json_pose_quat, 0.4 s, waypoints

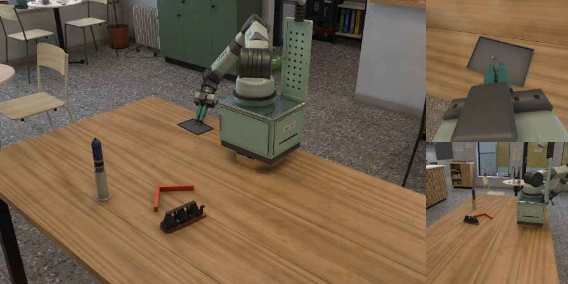R -74 -406 28, 68 27 -68, 37 -93 0, 10. Camera 1294 986 883, -65 -62 -45, -69 73 -1
{"arm": {"position": [-0.074, -0.406, 0.028], "rotation": [0.076, -0.900, -0.171, -0.393], "gripper": 0.010}}

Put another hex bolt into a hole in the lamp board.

{"arm": {"position": [-0.075, -0.406, 0.021], "gripper": 0.020}}
